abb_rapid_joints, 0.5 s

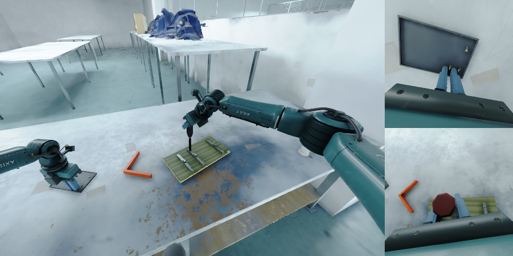R joints 85 23 -88 70 -100 49 10, 665 -45 945, 50 40 -77, 63 -78 0, 30. L joints 79 56 -103 68 -88 67 -1, 512 436 775, 0 0 -100, -24 -97 0, 9. Torso joints 364. Base. Camera 116 -9 1309, 82 -8 -57, -10 -99 0
T_ROB_R: MoveAbsJ [85.2,23.4,-88.5,70.0,-100.4,48.8,10.1], vmax, fine, tool0;
T_ROB_R: g_MoveTo 29.5;
T_ROB_L: MoveAbsJ [79.3,55.7,-103.5,67.7,-87.6,67.2,-1.4], vmax, fine, tool0;
T_ROB_L: g_MoveTo 8.9;
Set_torso [364.0];
Set_base [0.0,0.0,0.0];

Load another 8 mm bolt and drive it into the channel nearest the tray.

T_ROB_R: MoveAbsJ [84.6,23.2,-88.7,69.7,-100.7,48.3,9.9], vmax, fine, tool0;
T_ROB_R: g_MoveTo 1.0;
T_ROB_L: MoveAbsJ [79.0,55.5,-103.5,67.5,-87.6,66.9,-1.5], vmax, fine, tool0;
T_ROB_L: g_MoveTo 0.0;
Set_base [0.0,0.1,0.0];
